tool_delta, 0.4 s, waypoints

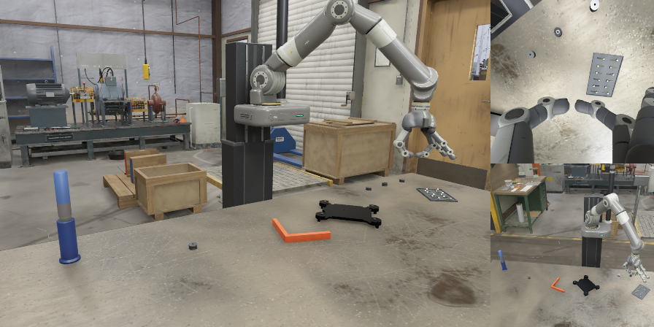R 638 272 1318, -2 100 0, 100 2 -5, 8, tips 0 -17 158, 30 125 157, 0 14 160, -30 125 157. Base. Camera 426, 0 22 98, 100 0 0

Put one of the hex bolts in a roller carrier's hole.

R516542512499499449501t500500500i500500500m500501501r500501500 B500500500
